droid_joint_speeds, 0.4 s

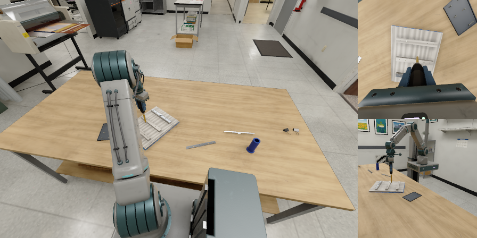R joints 67 40 -1 87 1 53 41, 276 -534 190, 0 0 -100, 94 -34 0, 30. Torso joints 533. Base. Head -80 47. Camera -62 71 785, 12 -67 -73, -98 -17 0

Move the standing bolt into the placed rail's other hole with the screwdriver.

[0.30, 0.07, -0.04, -0.14, 0.03, 0.07, -0.34, 0.82, 0.000, 0.000, 0.000, 0.000, 0.00, 0.00]
